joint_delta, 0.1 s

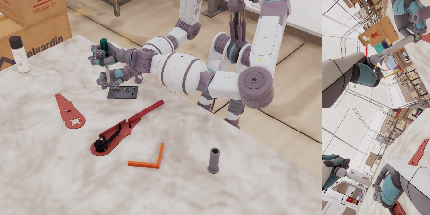R joints -5 15 -3 112 -22 2 133, 593 -201 947, 68 72 15, 73 -68 -5, 0, tips 22 49 134, 28 67 136, 9 55 79. L joints 76 29 -88 109 -48 -16 26, 661 -229 1124, 88 -48 1, 48 87 -9, 0, tips 47 -77 128, 30 -51 80, 8 -50 80. Torso joints 546. Base. Camera 1337 900 1970, -52 -54 -66, -70 71 -3

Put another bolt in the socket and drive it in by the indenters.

Rt504519489i504481486m500500501 L504500496501506498500500t499497498i500491494m500499499 B500500500
